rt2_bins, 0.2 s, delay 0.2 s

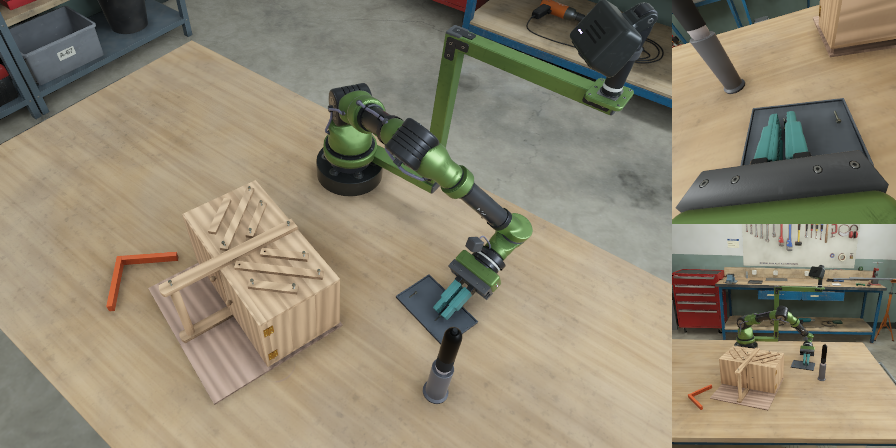R 213 413 782, 88 -15 -45, -17 -99 0, 11. Camera 813 622 1745, -50 -41 -76, -63 77 0

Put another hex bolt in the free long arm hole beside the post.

0 128 128 128 128 128 130 255
